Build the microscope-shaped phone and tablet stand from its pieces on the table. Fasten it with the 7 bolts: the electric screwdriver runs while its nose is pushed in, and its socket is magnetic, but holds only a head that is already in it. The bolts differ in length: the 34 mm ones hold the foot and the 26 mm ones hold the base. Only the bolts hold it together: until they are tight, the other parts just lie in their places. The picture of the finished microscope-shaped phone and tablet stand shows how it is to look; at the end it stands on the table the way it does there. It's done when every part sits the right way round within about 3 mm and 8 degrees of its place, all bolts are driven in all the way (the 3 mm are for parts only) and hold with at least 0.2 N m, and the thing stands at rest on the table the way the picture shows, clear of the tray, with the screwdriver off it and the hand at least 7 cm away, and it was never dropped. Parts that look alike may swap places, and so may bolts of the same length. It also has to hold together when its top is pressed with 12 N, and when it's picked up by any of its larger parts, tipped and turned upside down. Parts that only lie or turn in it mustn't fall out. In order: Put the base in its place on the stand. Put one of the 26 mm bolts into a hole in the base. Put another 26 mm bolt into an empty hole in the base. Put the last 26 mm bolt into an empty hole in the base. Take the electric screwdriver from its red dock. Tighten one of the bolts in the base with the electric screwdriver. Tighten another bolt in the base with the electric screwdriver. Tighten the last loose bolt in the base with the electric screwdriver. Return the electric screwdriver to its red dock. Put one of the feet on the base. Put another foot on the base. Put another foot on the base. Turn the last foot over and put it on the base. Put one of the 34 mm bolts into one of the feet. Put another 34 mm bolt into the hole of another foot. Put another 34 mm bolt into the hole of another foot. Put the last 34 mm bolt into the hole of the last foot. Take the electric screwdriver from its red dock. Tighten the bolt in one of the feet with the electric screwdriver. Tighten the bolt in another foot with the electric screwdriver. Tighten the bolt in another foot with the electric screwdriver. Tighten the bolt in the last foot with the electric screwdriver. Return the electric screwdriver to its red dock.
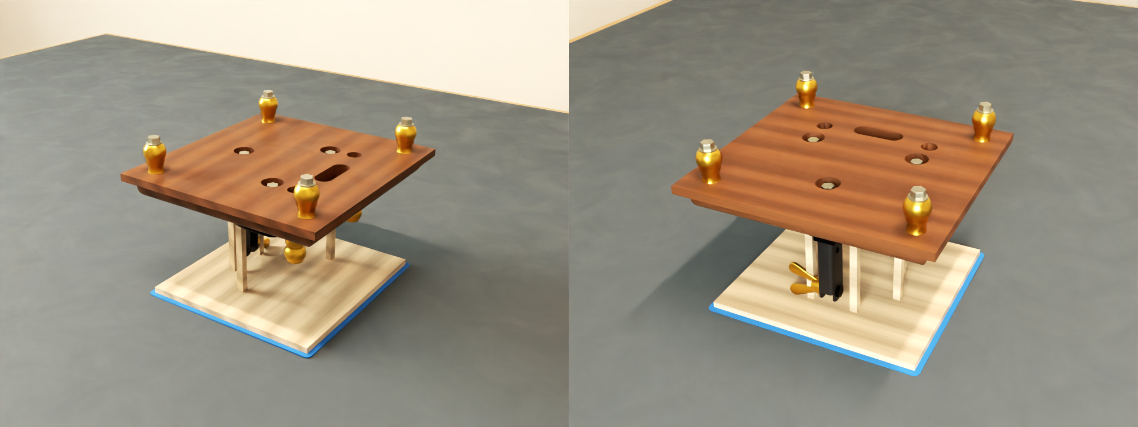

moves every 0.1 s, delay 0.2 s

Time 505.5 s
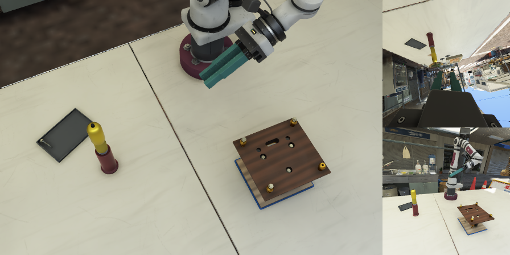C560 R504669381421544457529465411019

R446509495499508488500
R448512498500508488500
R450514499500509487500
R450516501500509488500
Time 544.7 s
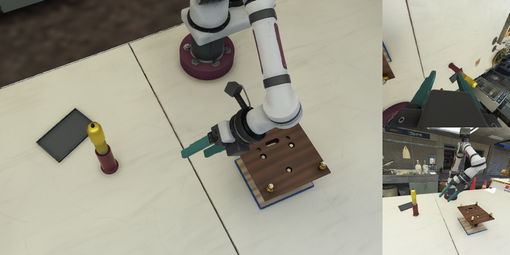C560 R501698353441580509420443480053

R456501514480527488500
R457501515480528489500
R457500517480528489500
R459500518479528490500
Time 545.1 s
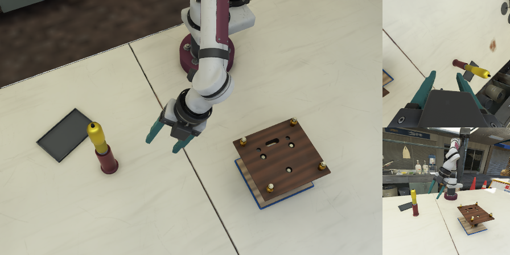C560 R482698359461592504412461528053

R460501520479527492500
R459505521481526494500
R456512523485524496500
R458518518490519498500
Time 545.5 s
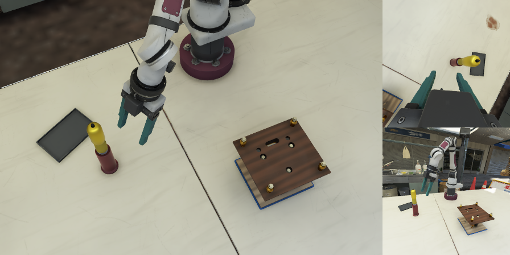C560 R464698366473596488428488568053

R466521505495511500500
R475520494
R482516490
R489510491
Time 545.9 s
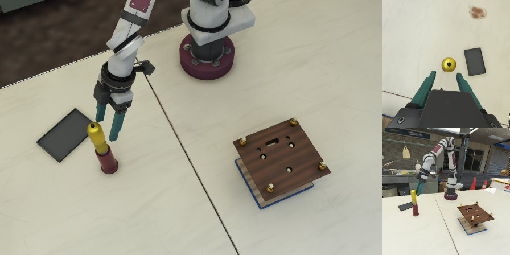C560 R449705371473595482445501584053

hold
hold
R500500500
hold
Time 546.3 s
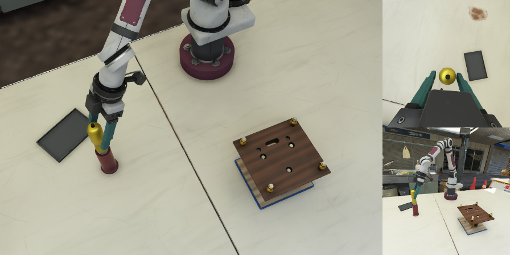C560 R445708368473595482445500584053

hold
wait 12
R498501499
R496503498
R495504498
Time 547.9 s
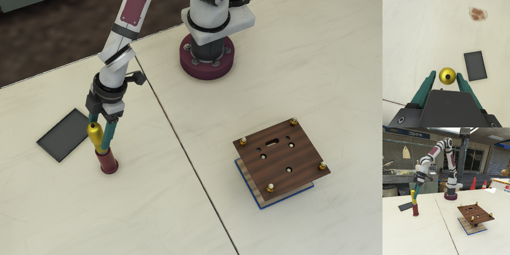C560 R445708368472594482445499583053

R496504497
R497504498
R497503499
R498502499
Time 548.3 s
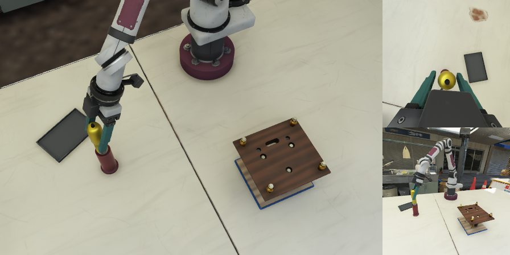C560 R443710367472594482445499583053

hold
hold
R500500500500500500460
R500500500500500500460
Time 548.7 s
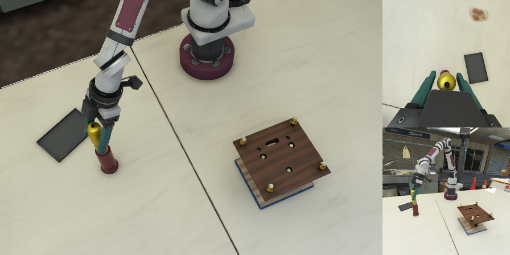C560 R442711367472594482445499583053

R500500500500500500460
R500500500500500500465
hold
R500497500
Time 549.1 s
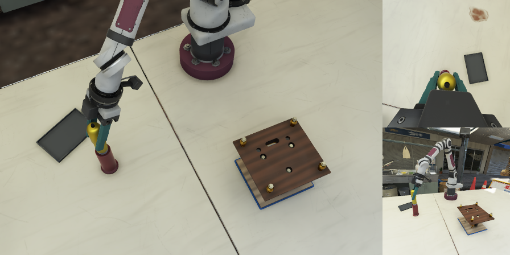C560 R442711367472594482445499583035

R501493500
R501486499
R501479499
R501481500
hold
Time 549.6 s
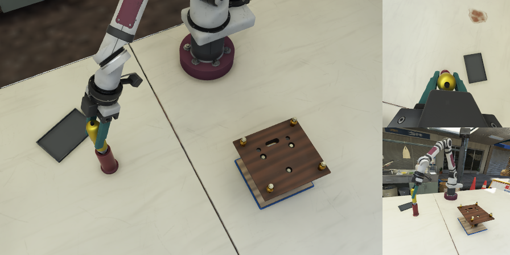C560 R442707367472594482445499583035

hold
hold
R500499500
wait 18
R500498500
R500493500
R500486500
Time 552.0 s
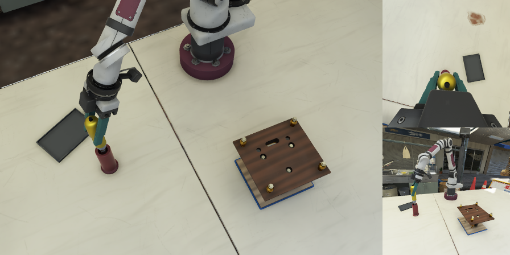C560 R443703367472594482445499583035

R499478500
R499470500
R498460500
R500453497
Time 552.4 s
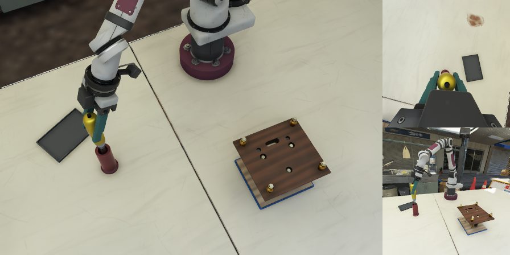C560 R442698367472594482445499583035

R511456487
R524463477
R535471473
R541477473
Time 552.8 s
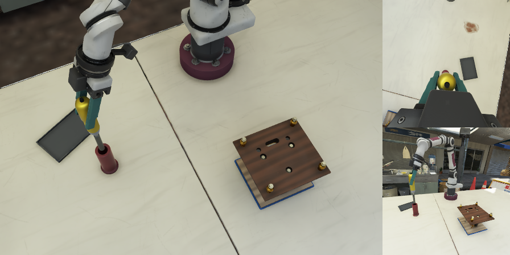C560 R444681365473595483445499583035

R547483474
R552486474
R552487474
R551488474
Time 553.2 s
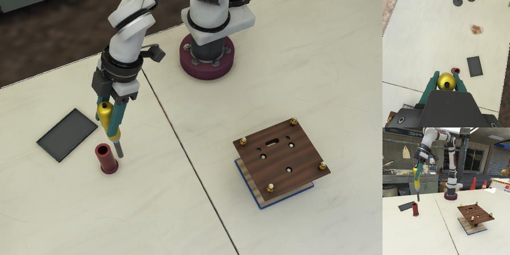C560 R460671354472594483445499583035

R551489476
R552492480
R554494485
R556496488
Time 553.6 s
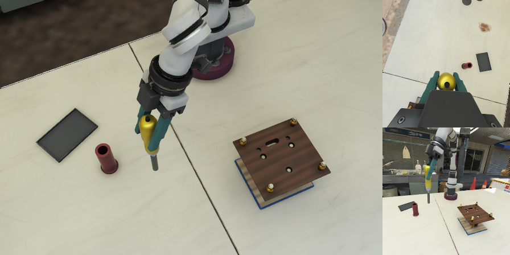C560 R481666344472594483445499583035

R556497490
R557499491
R557500493
R557502496
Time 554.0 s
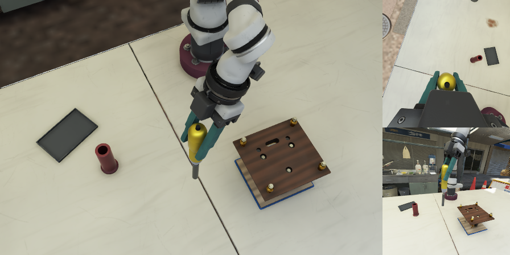C560 R503664339472594483445499583035

R556504500
R554508504
R547511505
R537514505500500499500
